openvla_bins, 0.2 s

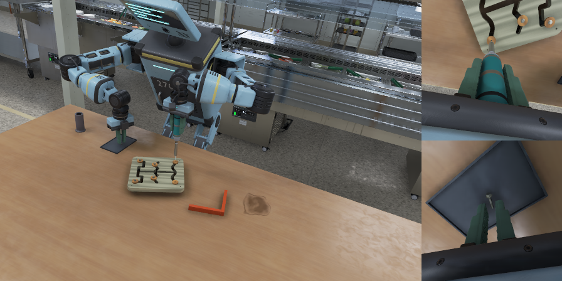R -417 -1 1549, -10 86 49, 74 -26 61, 13. L -134 -45 1328, -11 86 50, -90 -30 32, 30. Base. Camera 838, 11 -86 -50

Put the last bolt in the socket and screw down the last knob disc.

127 131 130 128 130 129 29 128 130 130 128 128 128 3 128 128 128
